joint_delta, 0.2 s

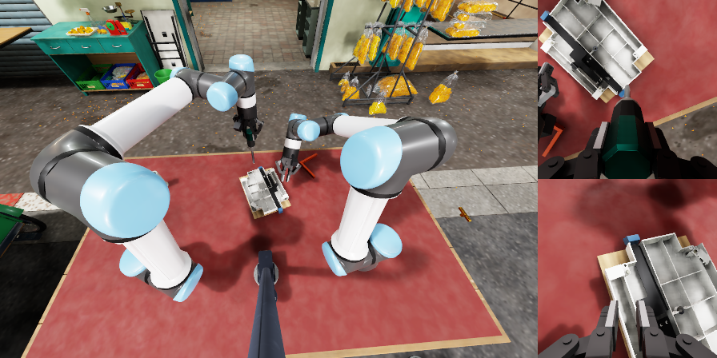R joints 13 16 106 90 71 5, 415 -121 116, -57 20 -80, 3 97 23, 17. L joints 26 13 80 92 89 1, 520 40 309, -3 -1 -100, 43 90 -2, 33. Camera -89 -4 852, 56 -4 -83, -6 -100 0

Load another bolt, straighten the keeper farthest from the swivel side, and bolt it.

R549474524561520498500 L469490513500506434467
